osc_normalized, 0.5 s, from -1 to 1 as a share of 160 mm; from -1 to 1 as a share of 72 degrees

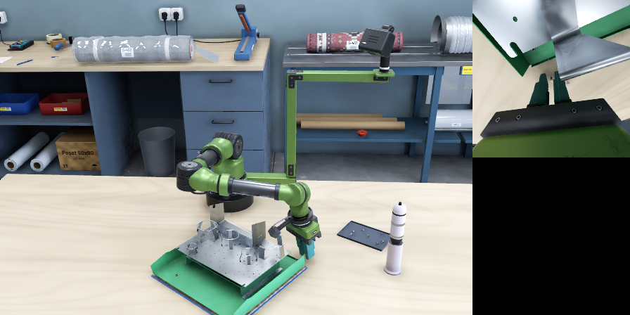R 326 271 26, -17 14 -97, -73 -68 3, 15. Camera 1553 246 907, -90 -13 -42, -12 99 -4

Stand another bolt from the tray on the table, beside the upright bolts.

[0.001, 0.000, 0.113, 0.000, 0.000, 0.000, 0.68]
